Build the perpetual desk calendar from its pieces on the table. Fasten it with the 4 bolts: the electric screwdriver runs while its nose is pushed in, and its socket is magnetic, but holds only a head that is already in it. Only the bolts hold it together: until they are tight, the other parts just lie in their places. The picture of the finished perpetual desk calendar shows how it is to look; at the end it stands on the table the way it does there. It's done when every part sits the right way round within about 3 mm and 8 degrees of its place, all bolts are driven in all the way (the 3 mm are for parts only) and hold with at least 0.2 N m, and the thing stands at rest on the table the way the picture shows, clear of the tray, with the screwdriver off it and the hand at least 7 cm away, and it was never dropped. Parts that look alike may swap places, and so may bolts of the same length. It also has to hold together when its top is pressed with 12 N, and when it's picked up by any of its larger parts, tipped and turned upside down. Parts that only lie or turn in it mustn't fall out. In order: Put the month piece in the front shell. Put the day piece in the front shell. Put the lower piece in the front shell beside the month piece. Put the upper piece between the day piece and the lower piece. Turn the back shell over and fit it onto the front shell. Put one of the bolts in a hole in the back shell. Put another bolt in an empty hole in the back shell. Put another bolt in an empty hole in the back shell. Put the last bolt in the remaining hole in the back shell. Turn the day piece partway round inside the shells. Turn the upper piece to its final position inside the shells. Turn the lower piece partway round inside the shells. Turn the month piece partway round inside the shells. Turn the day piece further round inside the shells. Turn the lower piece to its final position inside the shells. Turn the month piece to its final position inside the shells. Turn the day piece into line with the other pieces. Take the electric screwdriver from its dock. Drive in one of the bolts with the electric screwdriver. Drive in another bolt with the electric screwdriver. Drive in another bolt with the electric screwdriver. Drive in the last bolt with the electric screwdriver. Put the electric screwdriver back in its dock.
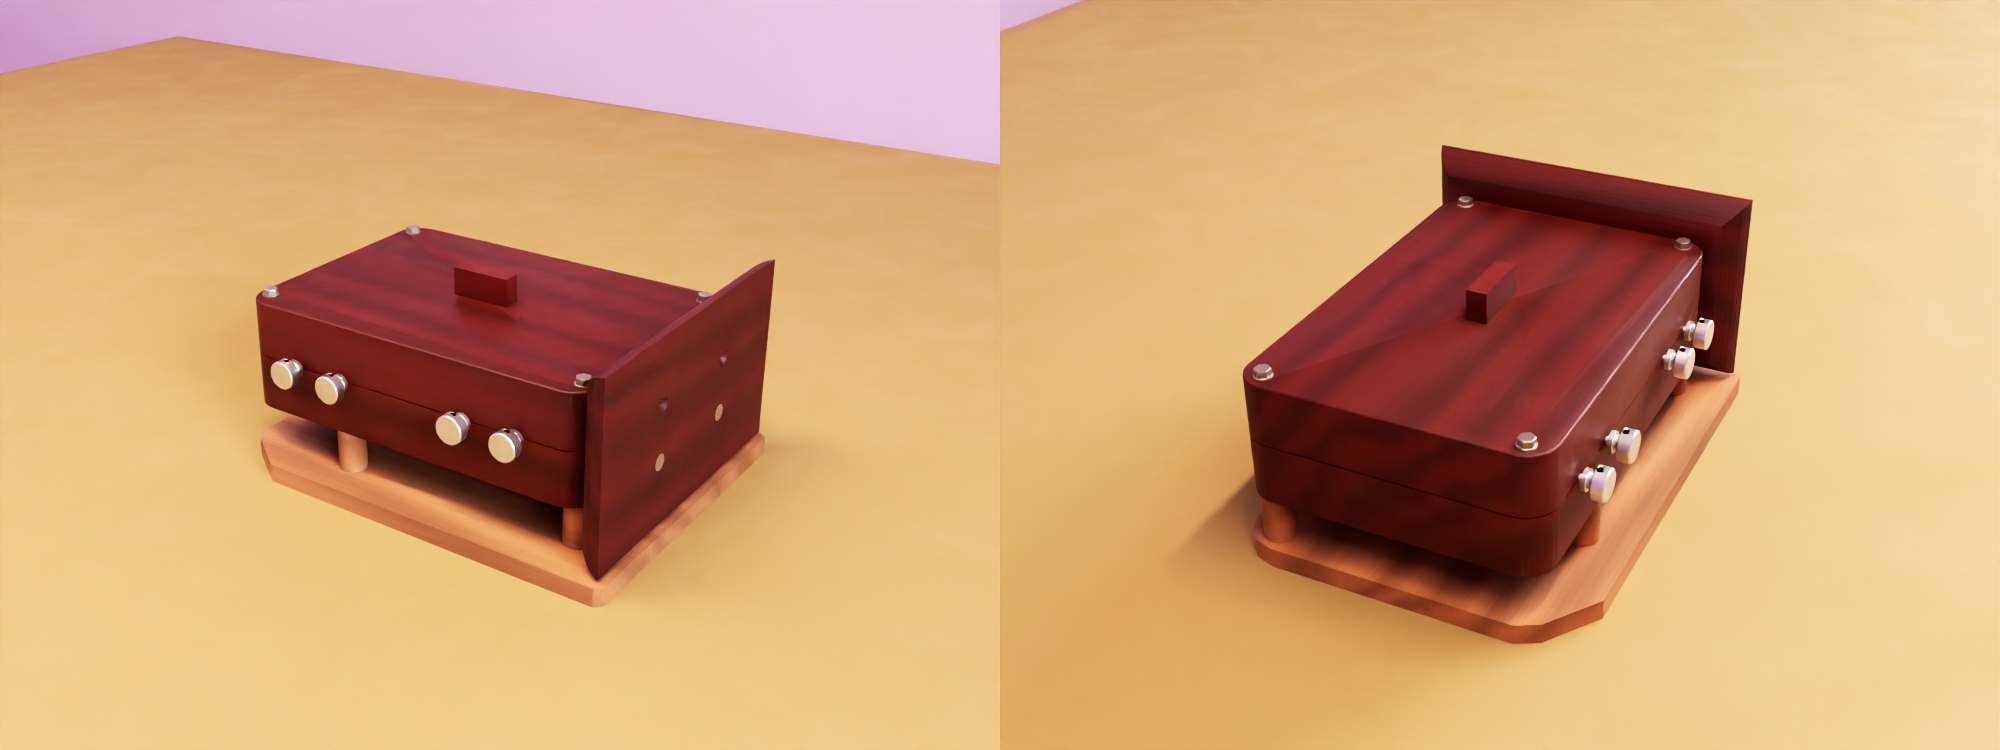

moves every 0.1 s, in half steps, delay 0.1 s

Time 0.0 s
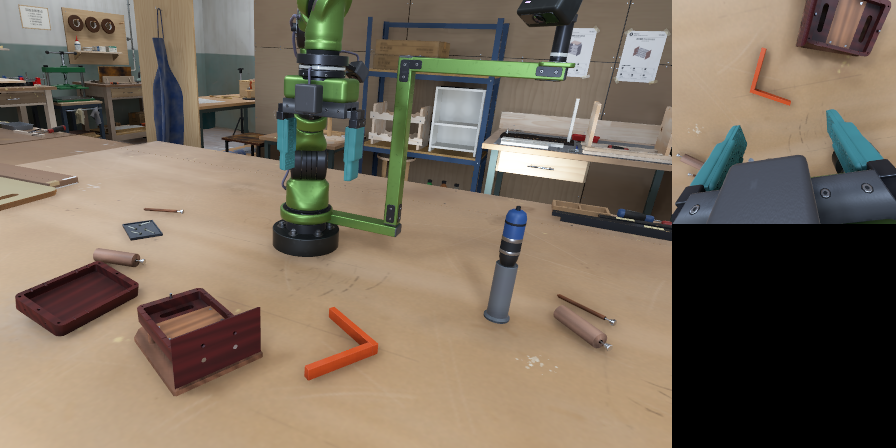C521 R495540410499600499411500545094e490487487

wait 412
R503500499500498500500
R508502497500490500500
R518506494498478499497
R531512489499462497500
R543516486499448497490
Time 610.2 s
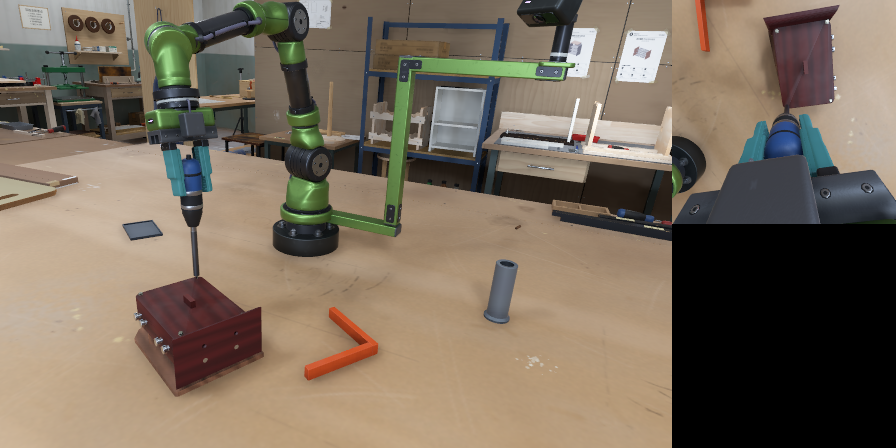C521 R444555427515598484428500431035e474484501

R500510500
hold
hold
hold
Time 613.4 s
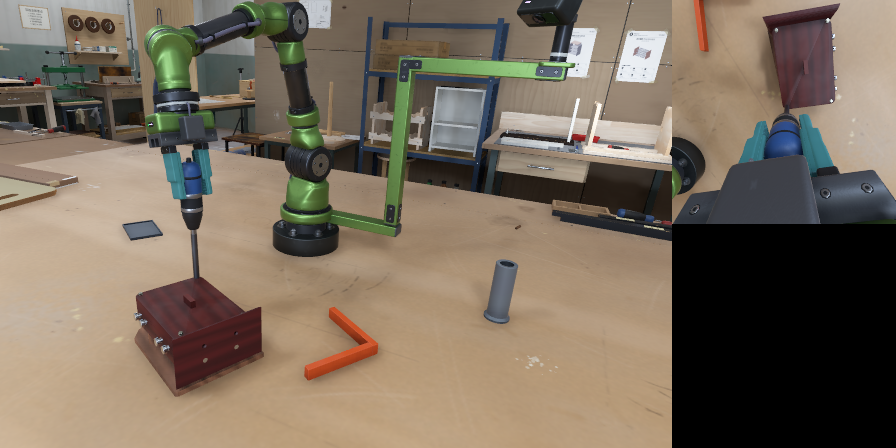C521 R444557427515598484428500431035e474484501

hold
hold
hold
hold
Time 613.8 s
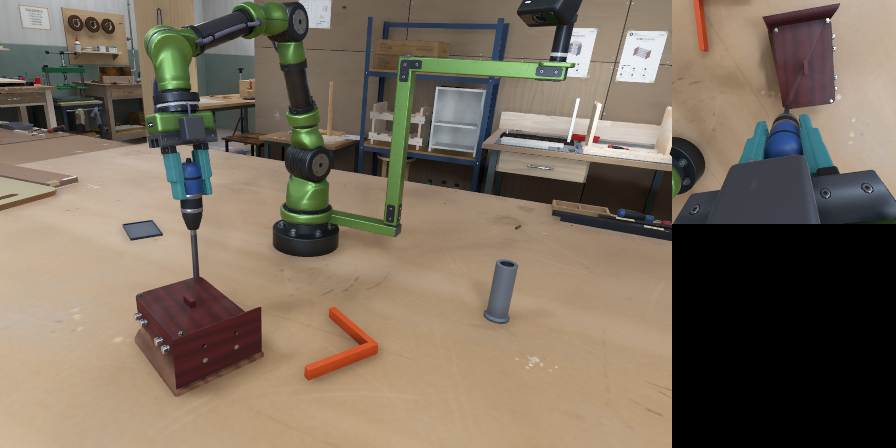C521 R444557427515598484428500431035e474484501

hold
hold
hold
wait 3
Re506500496
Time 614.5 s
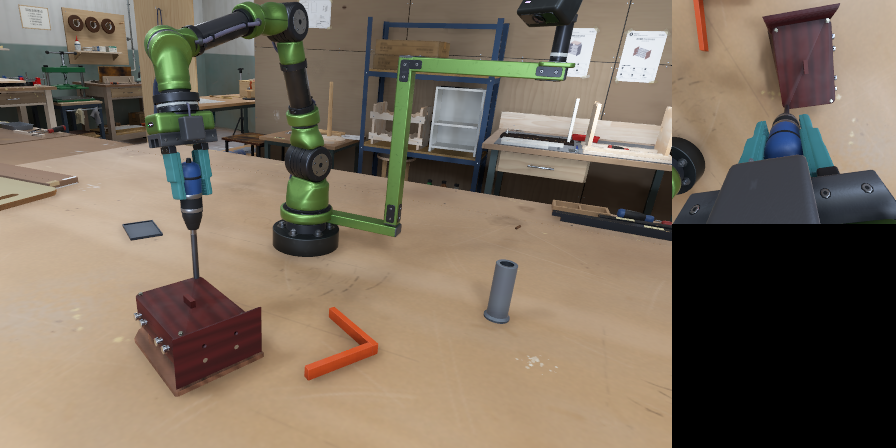C521 R444557427515598484428500431035e474484501

R501508503
R501506503
R501502503500498500500
R501500503
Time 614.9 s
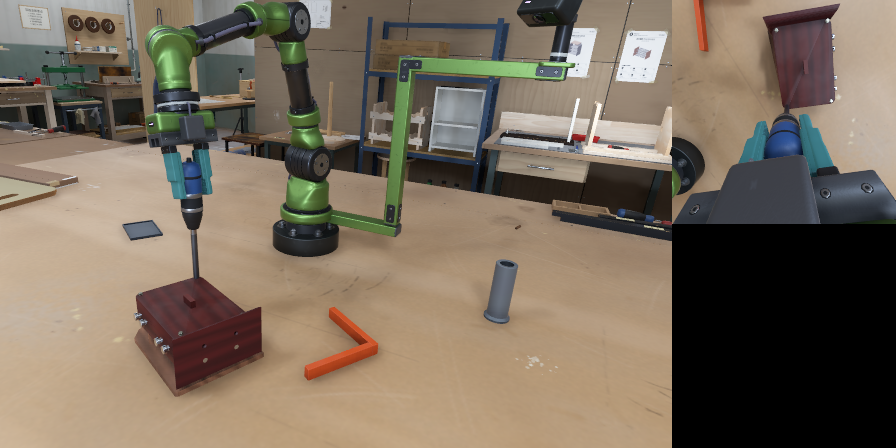C521 R444557427515598484428499431035e475484501

R501500503
R501500503503496499500
R501500503
R501500503503496499500
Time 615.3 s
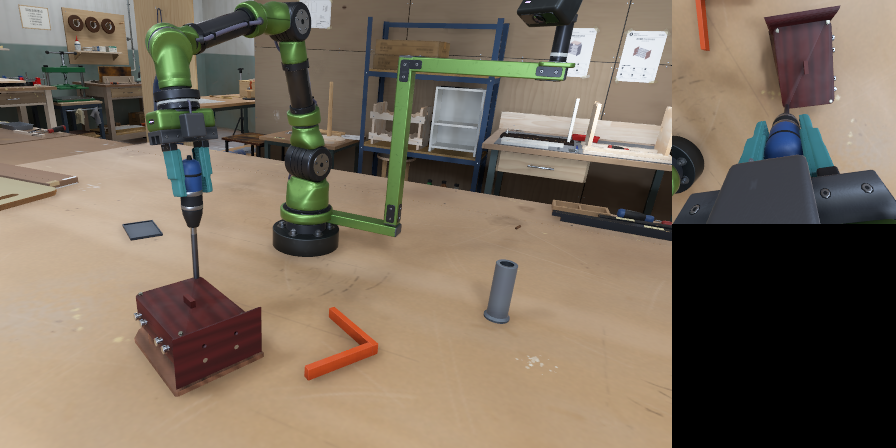C521 R444556427515598484429499429035e475484501

R500498504
R500496504503496499500
R500494504
R500492504
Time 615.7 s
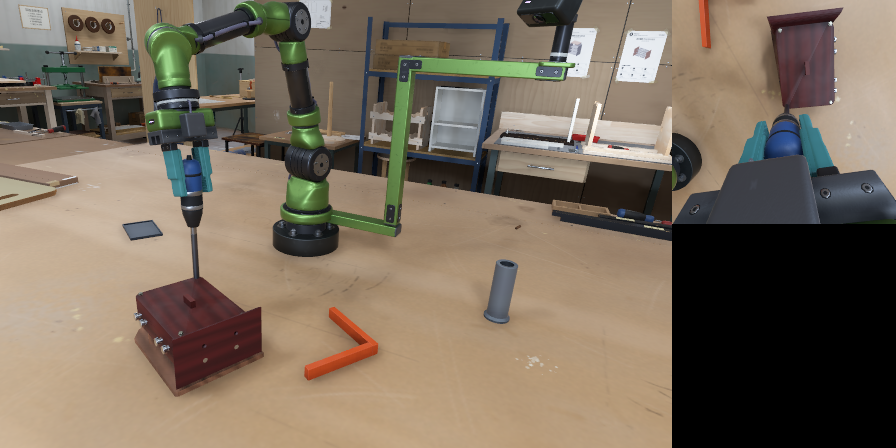C521 R444556428516597484431499428035e475484501

R499490502502498501500
R499490502
R500492500
hold
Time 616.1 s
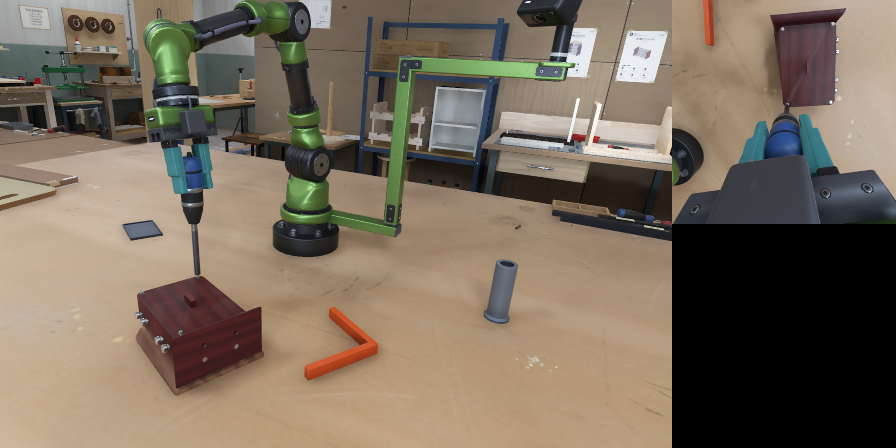C521 R444554428516598486432500427035e475484501

hold
hold
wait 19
R501490498
R500478494
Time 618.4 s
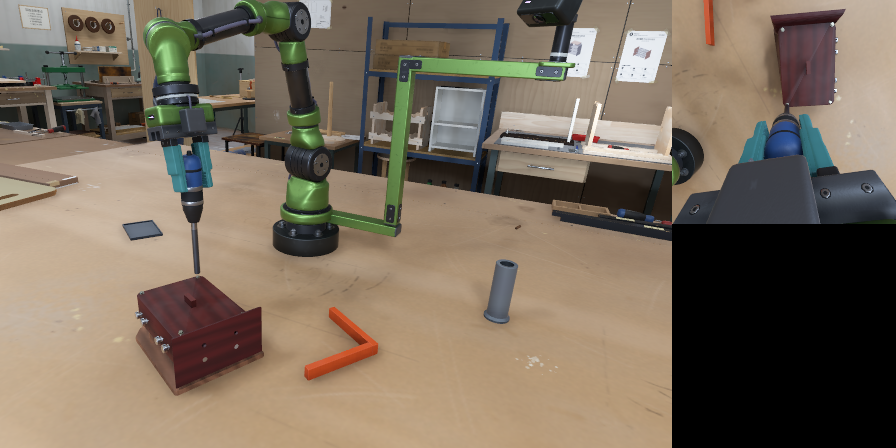C521 R444554428516598485432500427035e475484501

R503474484
R504482469500502500500
R506490455
R508492440500502500500
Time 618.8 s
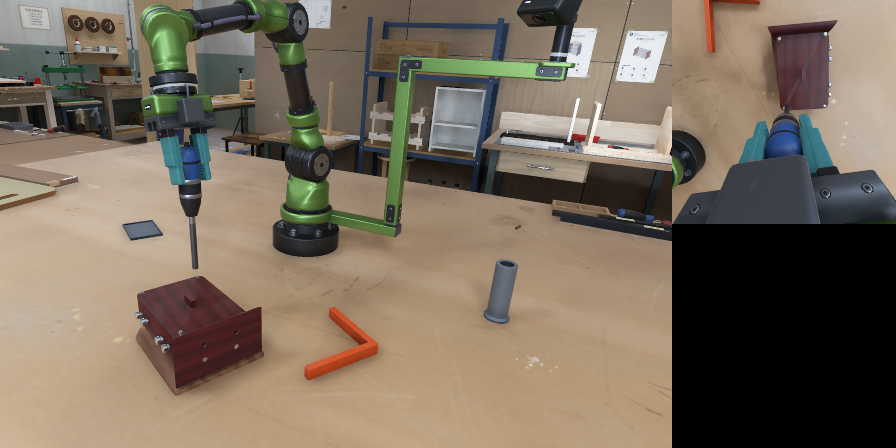C521 R445550423516598485431500427035e474484499

R507494431
R509494428498504499500
R511494429
R511494427
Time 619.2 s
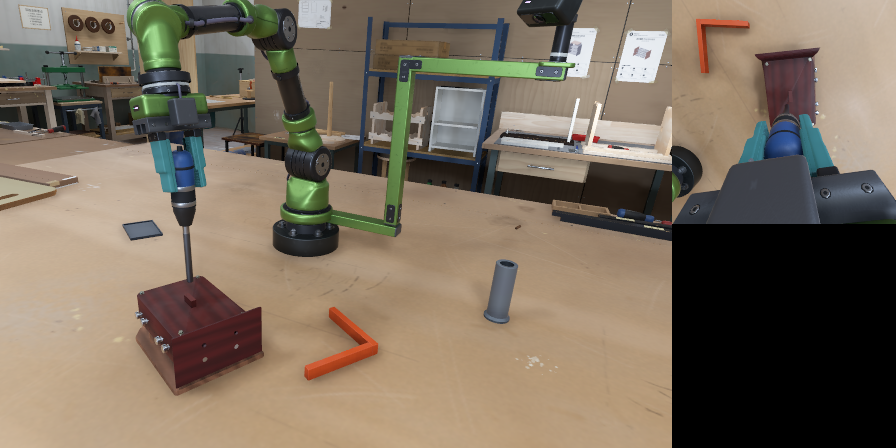C521 R446549409516598485430500429035e469488489

R510492426499504502500
R510490426
R510490430
R509492439498502499500
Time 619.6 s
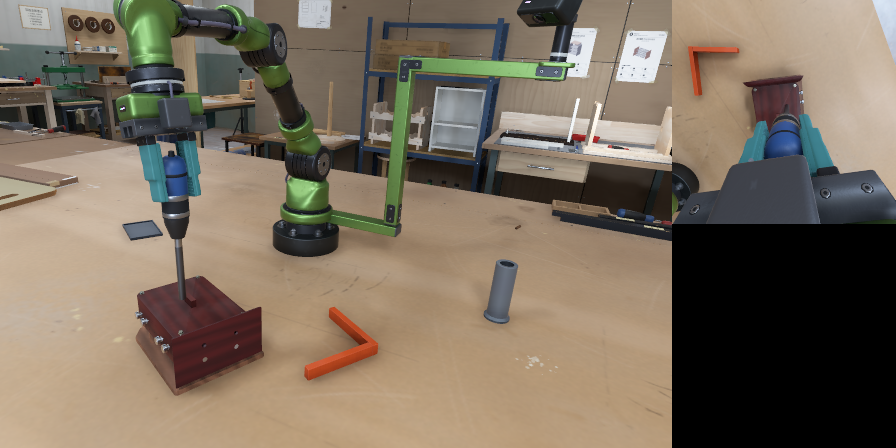C521 R449547392515598485429500430035e466496476

R505496452
R502498468500502500500
R501498483
hold
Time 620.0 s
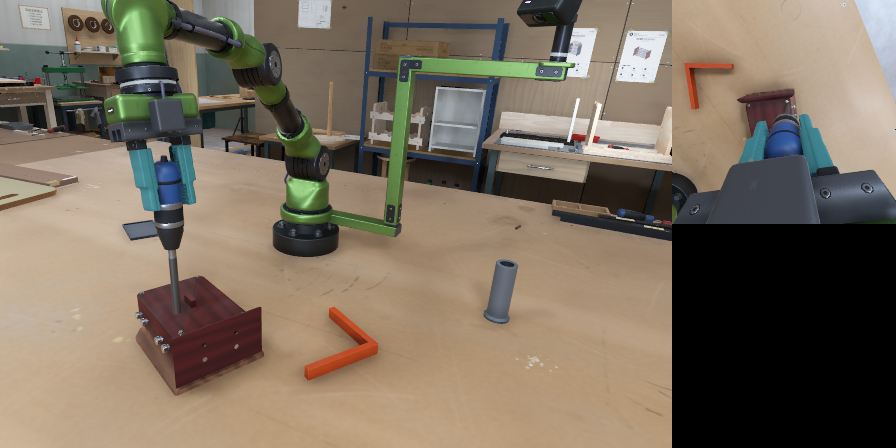C521 R450547383515598485428500431035e465505465

hold
hold
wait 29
R502502501
R503508499
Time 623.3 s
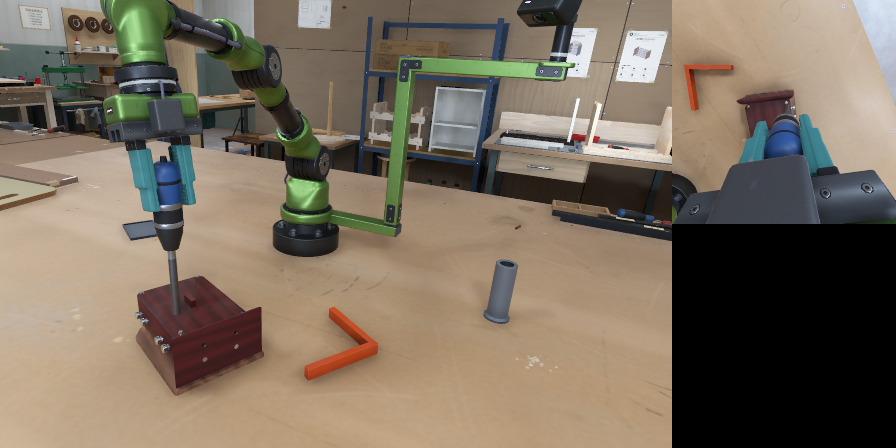C521 R450547383515598484428500431035e465506464

R503516499
R503522499
R503522499
R503518499
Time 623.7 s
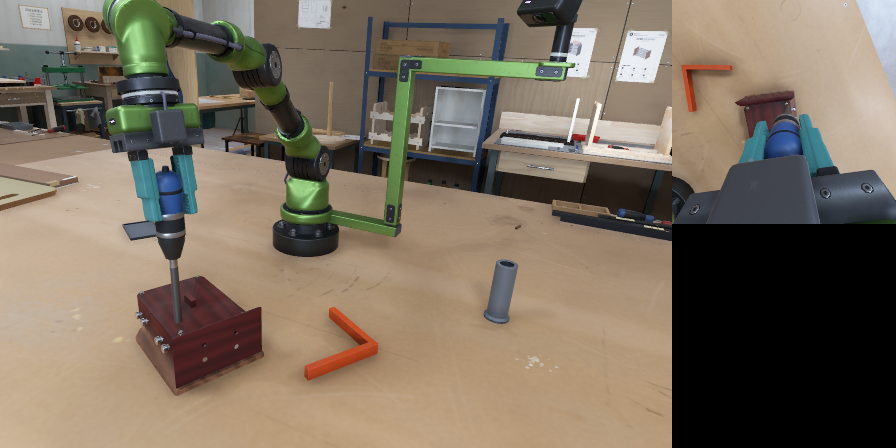C521 R450550383515598484428500431035e465505465

R503512499
hold
R502500501
hold
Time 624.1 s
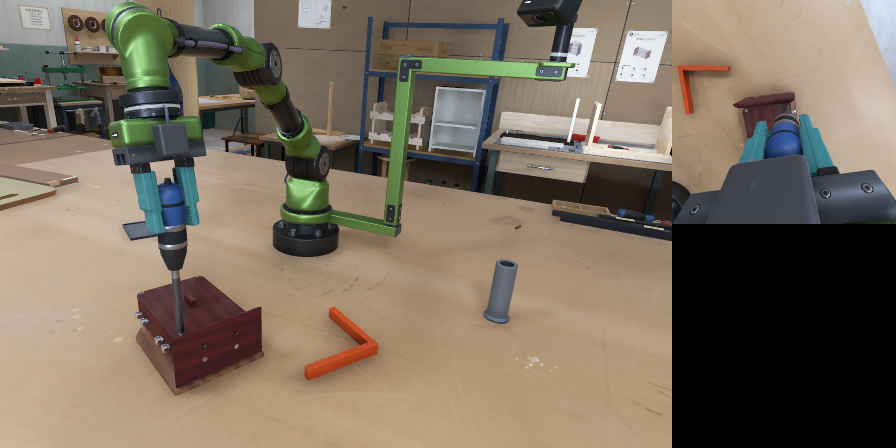C521 R451553382515598484428500431035e465505465

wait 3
R500500500
R500504500
R500508500
R500510500
R500512500
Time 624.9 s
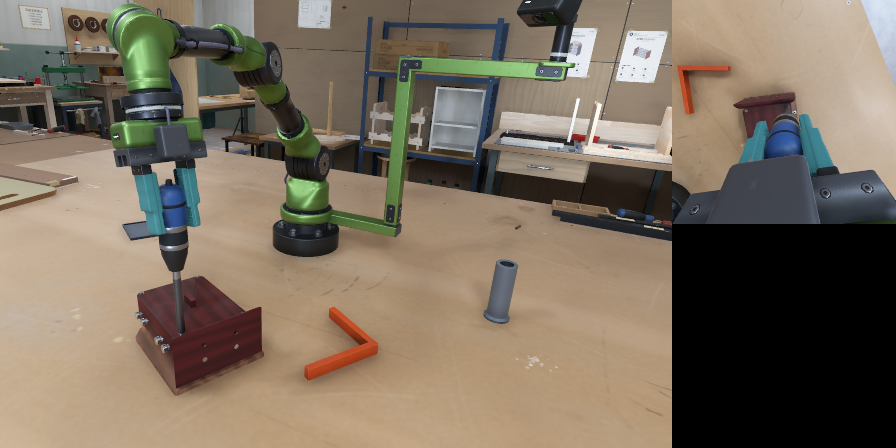C521 R451554383515598484427500431035e465505465

hold
R500510500
R500512500
hold
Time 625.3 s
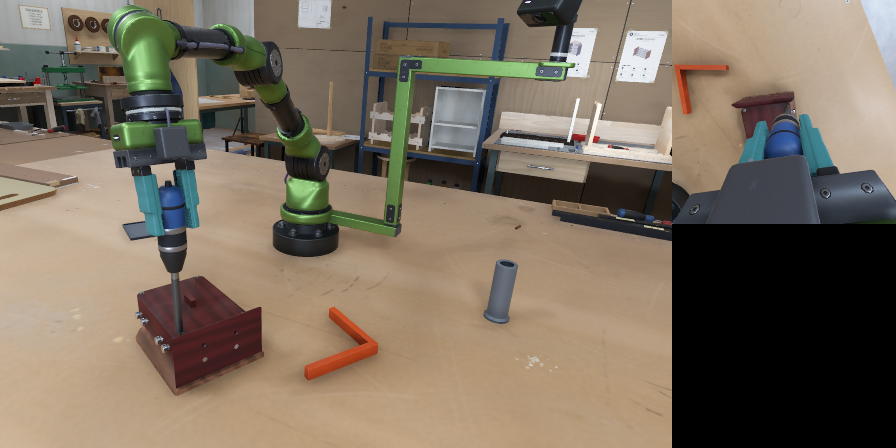C521 R451554383514598484427499431035e465504465

R501512498
R500514500
hold
hold
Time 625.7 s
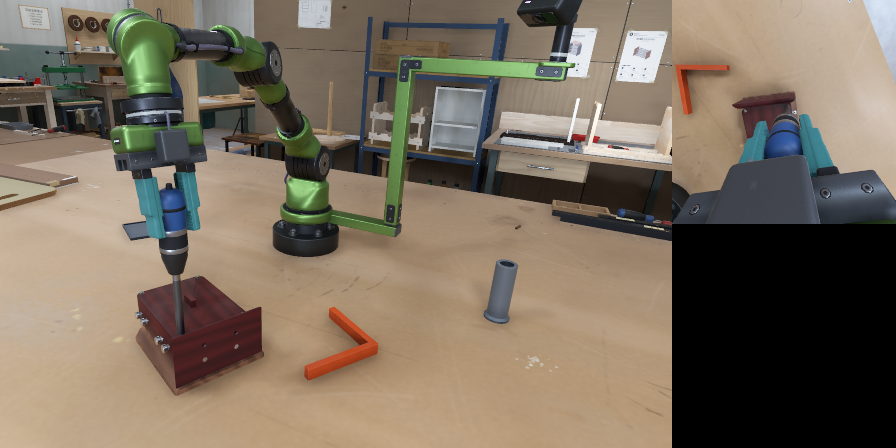C521 R451555383515598484427500431035e465505465

R501512498
hold
hold
R500512500
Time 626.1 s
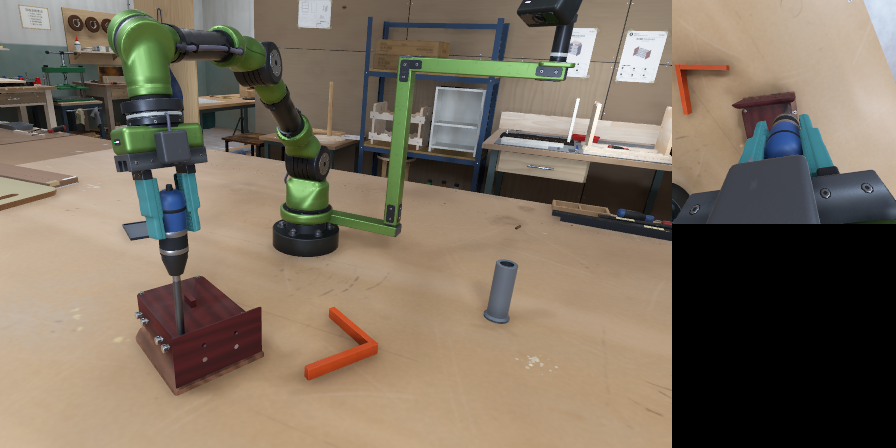C521 R451555383514598484427500431035e465504465

hold
hold
R501512498
hold
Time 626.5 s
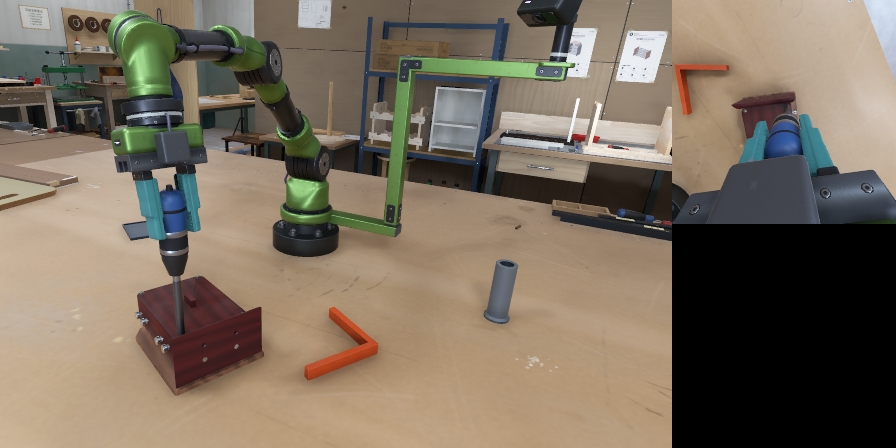C521 R451555383514598484427500431035e465504466

hold
hold
R500512500
hold
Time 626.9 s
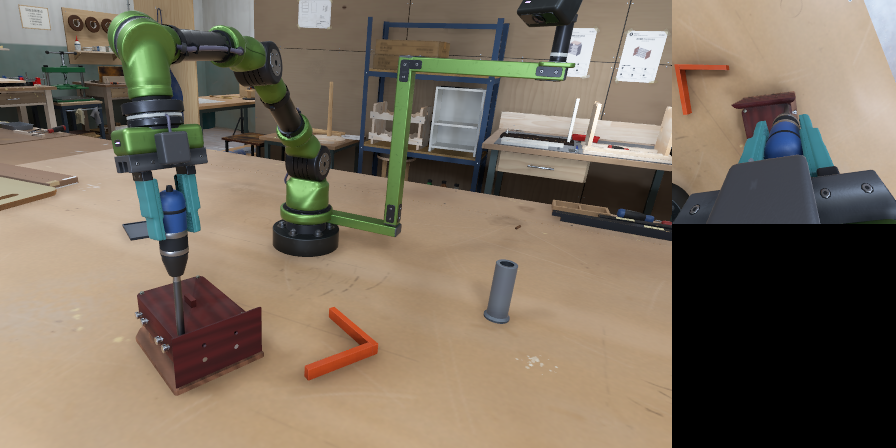C521 R451556383514598484427500431035e465504466

R499512497
hold
R501512498
hold
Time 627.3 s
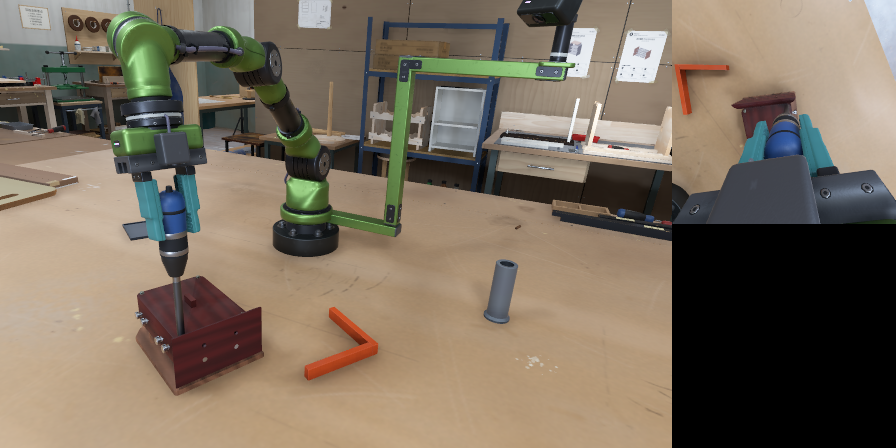C521 R451556383515598485427500431035e465505465

R500512500
hold
hold
R501512498
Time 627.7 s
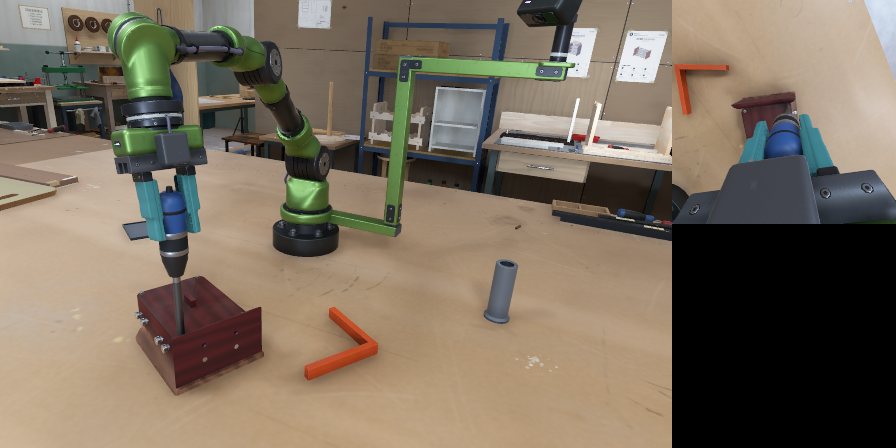C521 R451556383515598484428500431035e465504466

hold
hold
hold
R500512500
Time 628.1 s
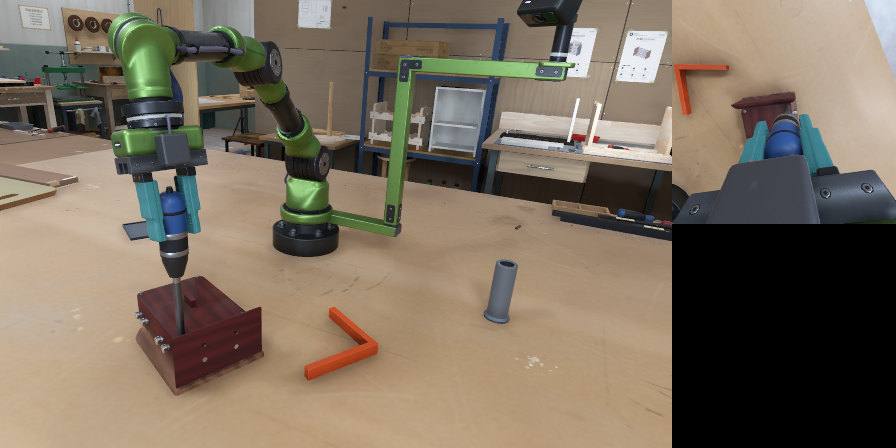C521 R451556383514598484427500431035e465504466

hold
hold
R501512498
hold
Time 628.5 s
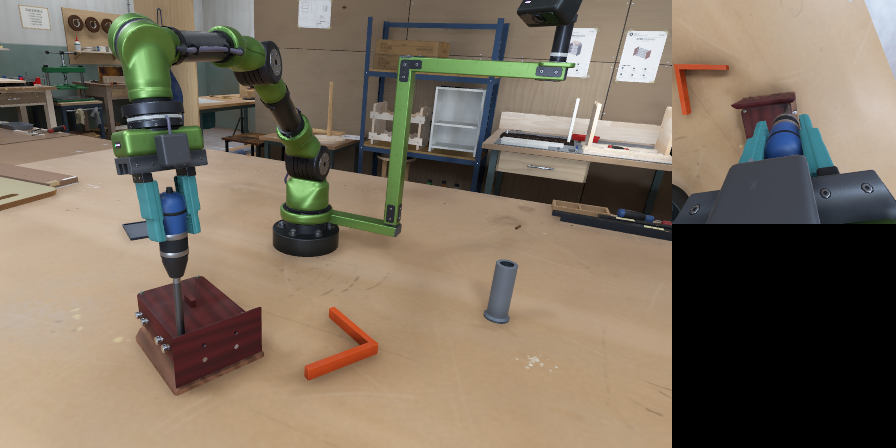C521 R451556383514598484428500431035e465504466

hold
R500514500
hold
hold
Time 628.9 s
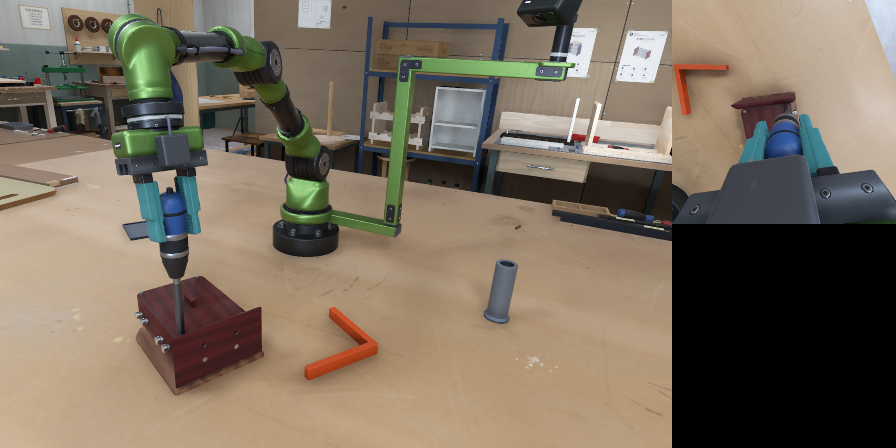C521 R451556383514598484428500431035e465504466

R501512498
hold
hold
hold
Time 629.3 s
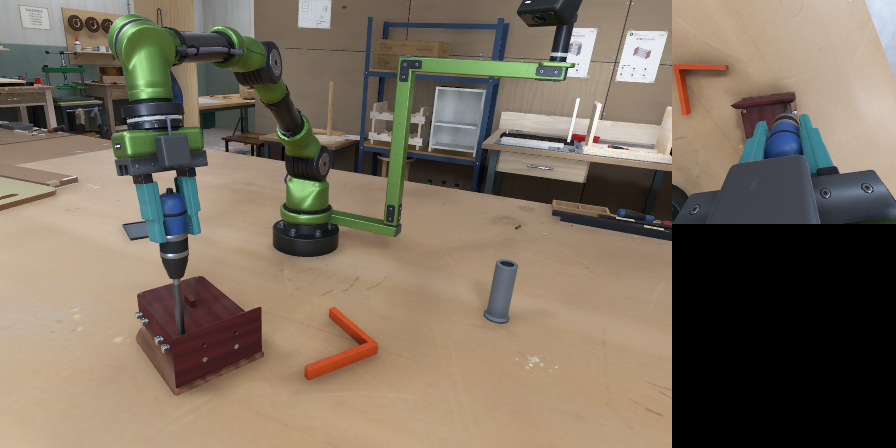C521 R451556383514598484428500431035e465504466

R500512500
hold
hold
R501514498
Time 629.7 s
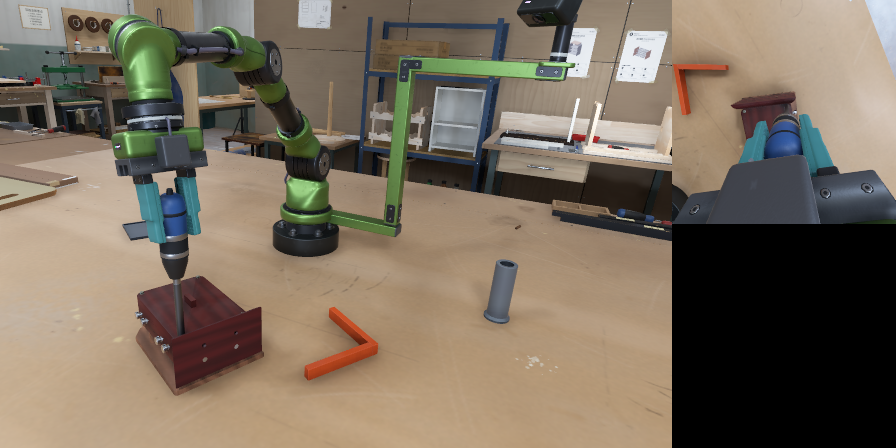C521 R451557383514598484428500431035e465504466

hold
hold
hold
hold
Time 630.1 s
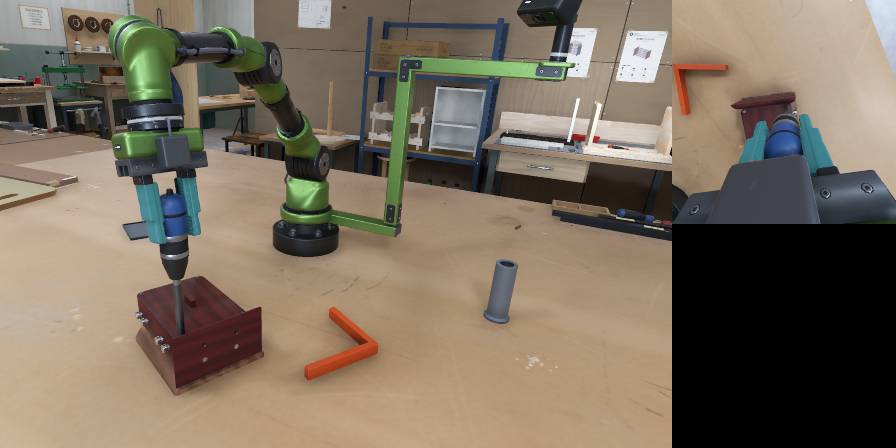C521 R451557383514598484428500431035e465504466

hold
hold
hold
hold
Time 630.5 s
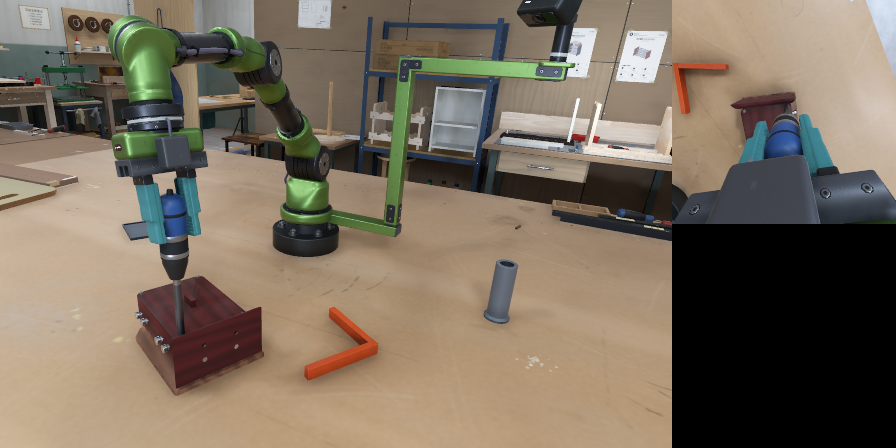C521 R451557383514598485428500431035e465504465

hold
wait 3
R498508499
R498506499498498499500
R499504497
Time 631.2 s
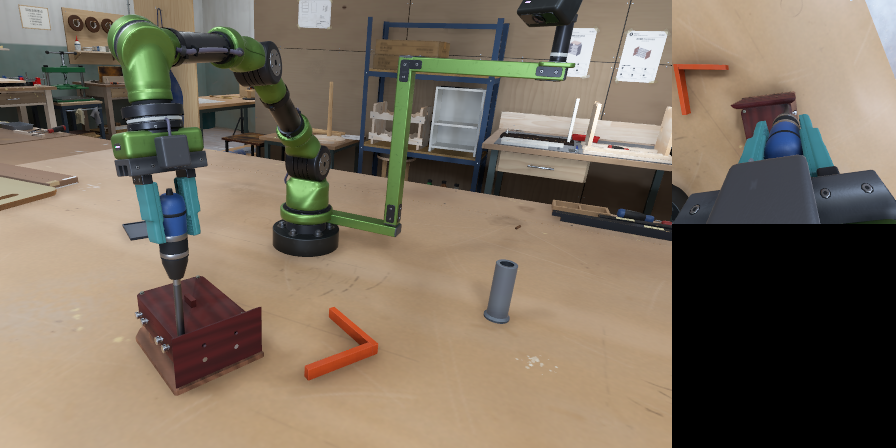C521 R451557383515598484428500431035e465504466

R499502497500496500500
R499502497
R499502497498496499500
R501502498
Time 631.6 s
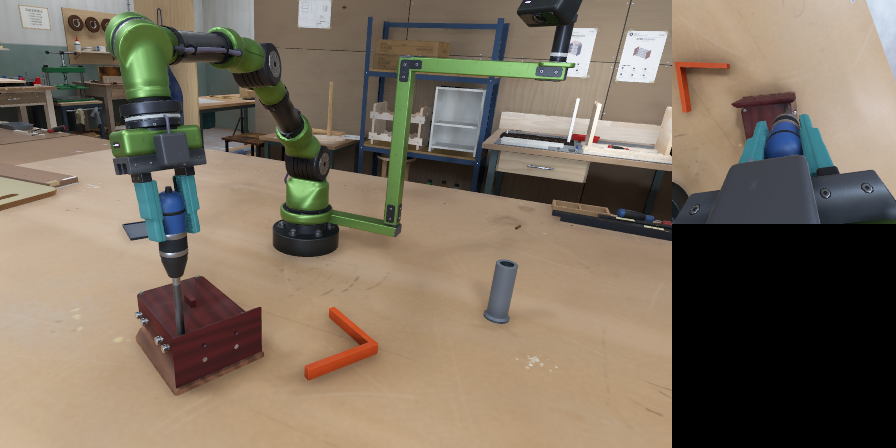C521 R451556383515598485429500429035e464505465

R501500498498496499500
R501498498
R502498496498498499500
R502496496498498499500
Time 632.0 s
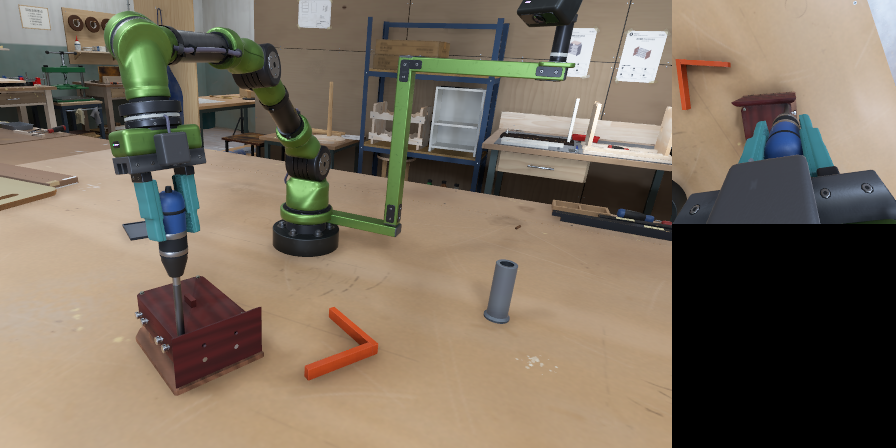C521 R451556383516598486431500428035e464505465

R501492498
R501490498
R501486498
R501490498498498499500
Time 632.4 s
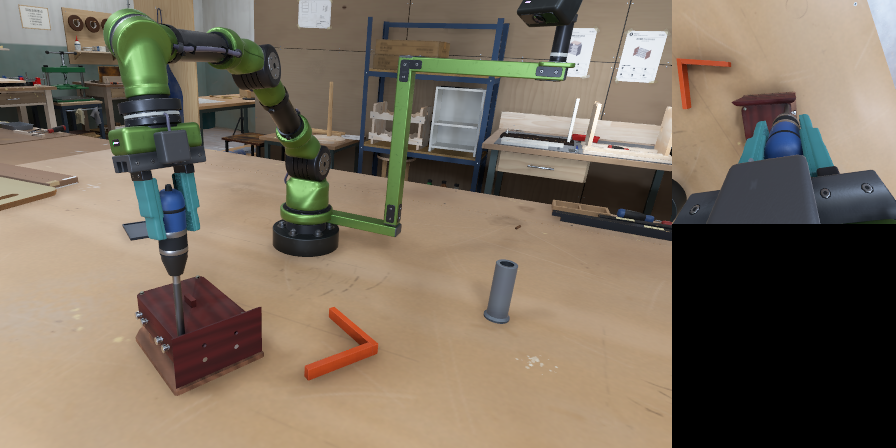C521 R451554382516598485431500427035e464506464

hold
R499500502
hold
hold
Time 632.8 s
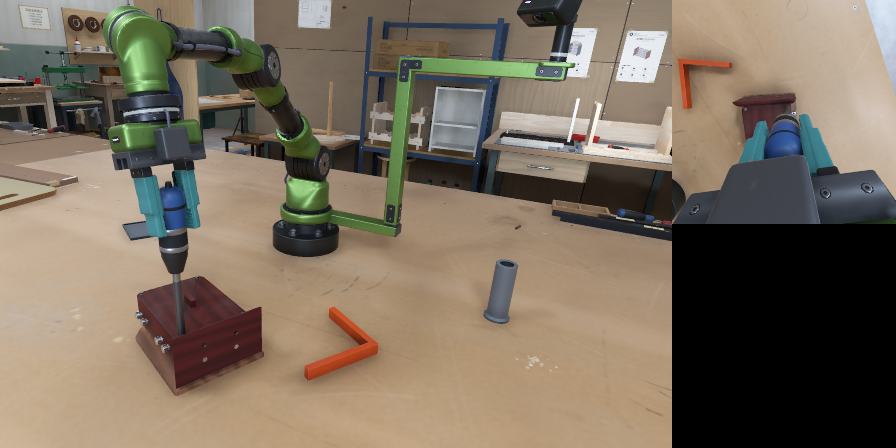C521 R451554382516598485432500427035e464506464

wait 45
R500496500
R503486503
R508476506
R519474517500502500500
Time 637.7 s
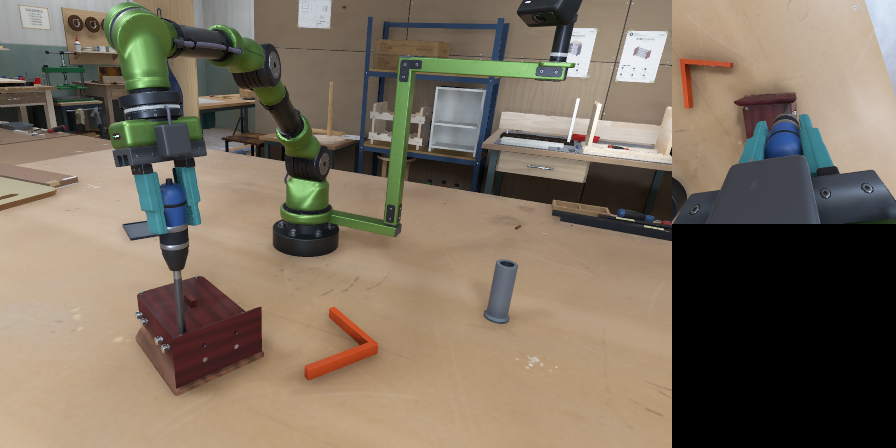C521 R452553383516598485432500427035e464505465

R531482528500504500500
R544486540500506500500
R551484548500506500500
R553484549500504500500
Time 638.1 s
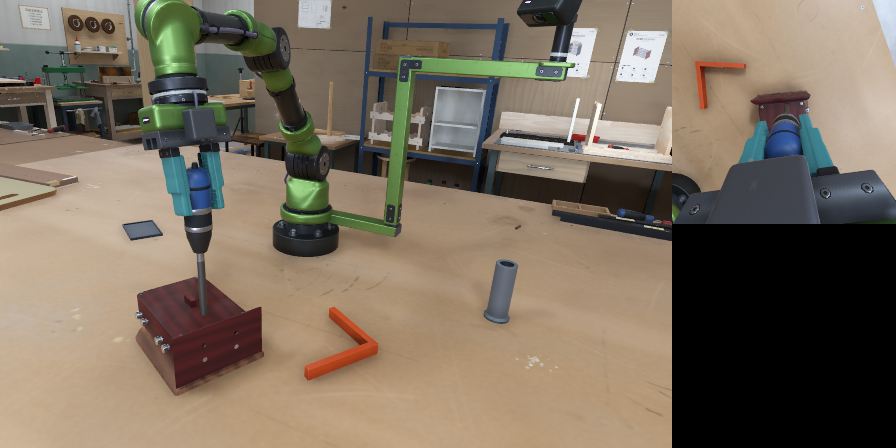C521 R459549390515598484429500429035e468498472

R549486543500504500500
R535490530
R520494519
R509496510
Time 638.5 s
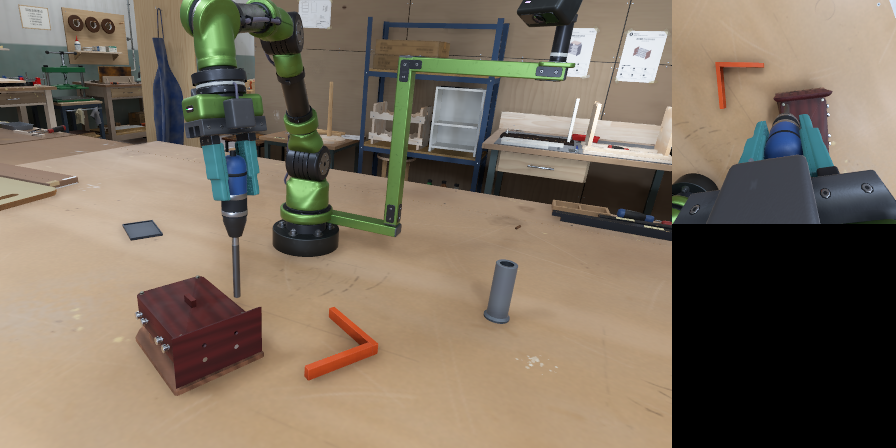C521 R468547397515597483428499431035e474490482

hold
hold
hold
R498498499500502500500
hold
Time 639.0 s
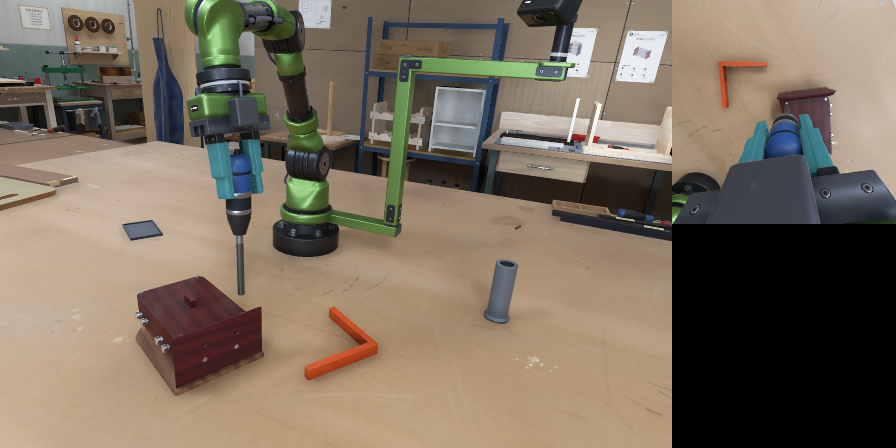C521 R469547398515597484428500431035e475490484

hold
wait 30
R500502500
R500504500
R500510500
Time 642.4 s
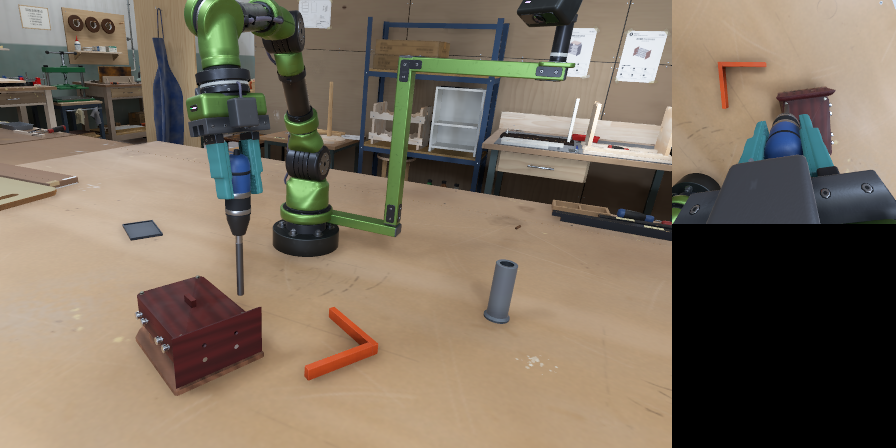C521 R469547398515597483427499431035e475490484

R499516502
R500522504
R501524503
R501522503
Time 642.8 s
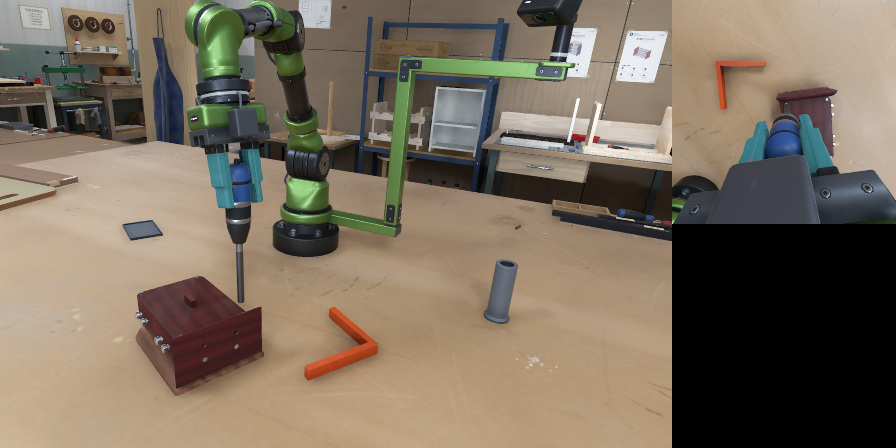C521 R469550399515597483427500431035e475489484

R499516502
R499508502
R500504500
hold
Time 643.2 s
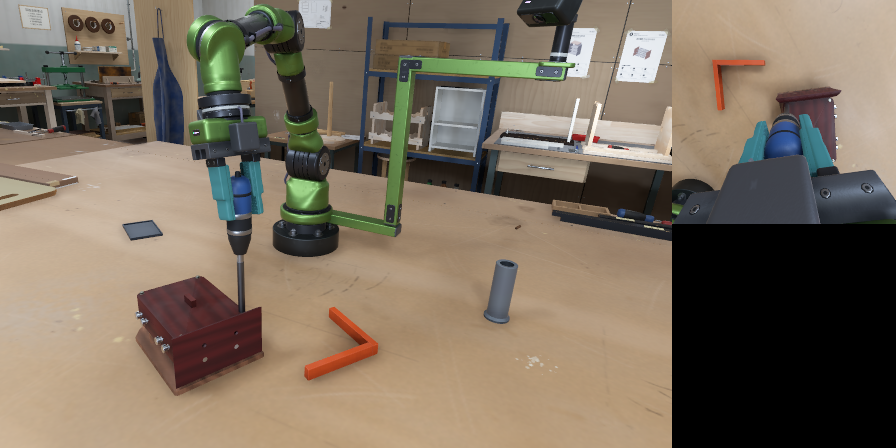C521 R469554399515597483427499431035e474490484

R500500500
hold
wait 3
R500502500
R500508500
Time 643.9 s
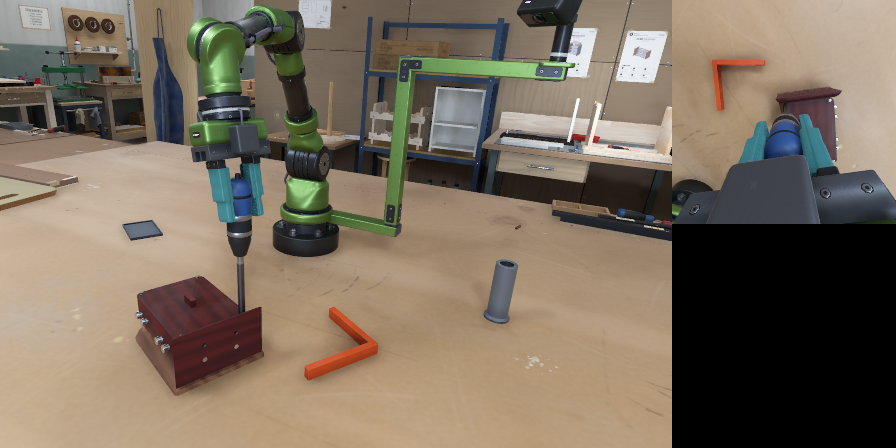C521 R469555399515597483427500431035e474490484

R500508500
R500510500
R500510500
R500510500
